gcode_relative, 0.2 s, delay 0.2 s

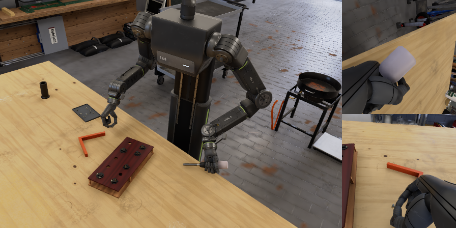R 315 -216 821, 16 54 -83, 83 -53 -18, 0, tips 15 33 91, 16 44 92, 5 36 58, -8 35 52, -18 33 47. L 313 331 827, 95 30 12, 2 -43 90, 0, tips 29 -53 86, 16 -30 59, 5 -29 59, -7 -25 55, -18 -25 53. Base. Camera 1280 594 1787, -73 -37 -57, -50 86 8

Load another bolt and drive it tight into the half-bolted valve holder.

T1 G91 G1 X2.4 Y41.6 Z7.4 A1.1 B-0.2 C4.8 S0.0
T2 G91 G1 X0.4 Y-1.9 Z-1.6
T2 M100 (little) 0.9 -0.9 0.0
